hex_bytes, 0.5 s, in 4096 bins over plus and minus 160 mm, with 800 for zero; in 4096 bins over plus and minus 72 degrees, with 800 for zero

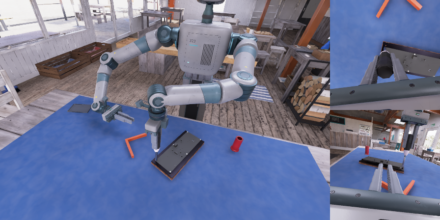R -176 622 699, 89 1 -45, -45 0 -89, 14. L -15 562 478, 0 100 0, 35 0 94, 32. Base. Camera 726, 3 61 79, 100 -4 0

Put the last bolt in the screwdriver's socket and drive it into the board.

800800800800800800E4B7FF80D851800800800D3A800800800
